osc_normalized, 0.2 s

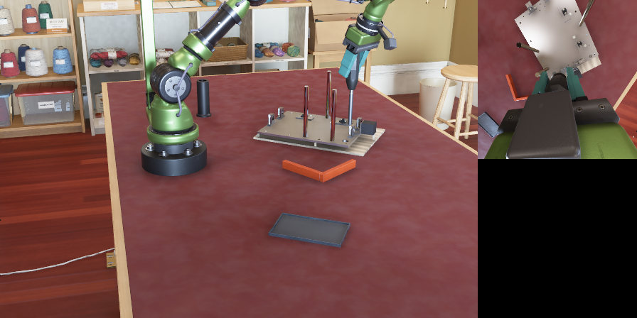R 482 23 213, -20 32 -92, 85 52 0, 37. Camera -162 -1522 617, 20 91 -37, 98 -22 -1

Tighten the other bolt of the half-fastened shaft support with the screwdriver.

[-0.004, -0.004, -0.049, 0.000, 0.000, 0.000, 0.57]
